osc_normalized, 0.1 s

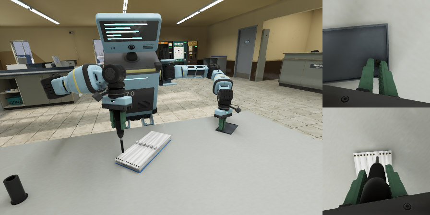R 558 -115 203, 8 -6 -100, -58 -81 0, 34. L 401 491 19, 4 -6 -100, 30 -95 7, 10. Base. Camera 1173 -84 474, -92 23 -32, 25 97 -4

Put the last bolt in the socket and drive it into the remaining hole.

[0.000, 0.000, 0.000, 0.000, 0.000, 0.000, 1.00, -0.007, -0.005, 0.011, 0.042, 0.008, 0.000, 0.82, 0.000, 0.000, 0.000]
